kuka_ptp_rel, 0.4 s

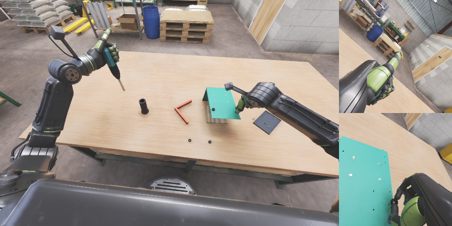R joints 54 58 -59 117 37 -91 78, 486 -294 894, -1 0 -100, 88 -48 -1, 3, tips 18 34 106, 19 60 107, 6 45 63, -10 43 56, -22 42 51. L joints 26 45 -4 113 59 -44 85, 568 240 1122, 46 -88 -12, -88 -47 2, 0, tips 65 -96 80, 22 -36 65, 5 -34 70, -11 -34 72, -28 -40 76. Torso joints 399. Base. Head 6 54. Camera 96 8 1359, 58 6 -81, 10 -100 0

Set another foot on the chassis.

R: PTP_REL {A1 -1.48, A2 -0.30, A3 -0.66, A4 -0.68, A5 -1.60, A6 1.46, A7 0.60}
R: GRIP(0.0)
